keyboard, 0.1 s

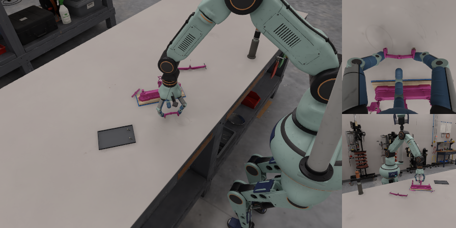R -8 802 788, 0 100 0, -96 0 29, 53, tips 0 -41 146, 35 23 146, -18 10 144. Base. Camera 836, 0 73 69, 100 1 0

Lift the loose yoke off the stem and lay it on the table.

> x14 thumb 0 -1 -1 index 1 1 1 middle -1 1 0
